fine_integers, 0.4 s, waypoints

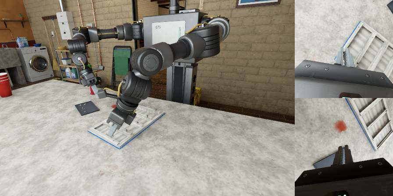R 533 -212 68, 1 48 -88, 45 79 43, 8. L 717 78 56, 17 -48 -86, -94 -33 0, 6. Base. Camera 1031 457 388, -75 -52 -40, -56 83 -3
53276,-21160,6780,-6812,-28660,-7268,755,71688,7831,5618,22613,-15977,6149,611,0,0,0

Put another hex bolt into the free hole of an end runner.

54424,-24136,6005,-16001,-24587,-4160,877,71934,7968,5001,22757,-15950,6133,13,1,0,4
